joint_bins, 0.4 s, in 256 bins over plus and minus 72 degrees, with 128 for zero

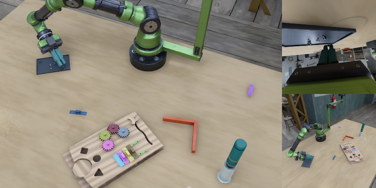R joints 55 59 -29 83 -87 -123 57, 215 -323 30, 36 72 -59, -90 44 0, 6. Camera 936 397 993, -57 -26 -78, -42 91 0

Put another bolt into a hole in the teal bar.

112 115 128 138 119 126 117 0
